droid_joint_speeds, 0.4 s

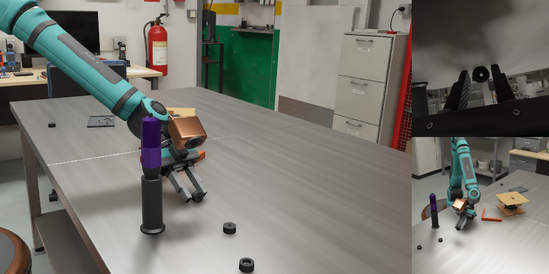R joints 36 12 116 -81 35 109, 597 -555 16, 13 -81 -58, 99 16 0, 33. Base. Camera 196 -1273 398, 49 82 -29, 86 -51 2

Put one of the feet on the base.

[0.00, 0.00, 0.00, 0.01, 0.00, -0.01, 1.00, 0.000, 0.000, 0.000]
